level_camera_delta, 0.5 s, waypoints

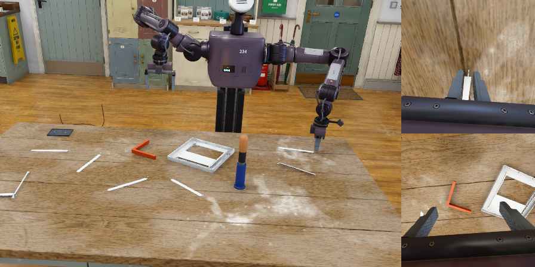R -170 563 1714, -1 100 0, 100 1 -4, 110. L 602 828 1664, -1 100 0, -27 0 -96, 17. Base. Camera 862, 2 42 91, 100 -4 0

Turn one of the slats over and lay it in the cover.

R499501500500500500500 L504520499500501500496
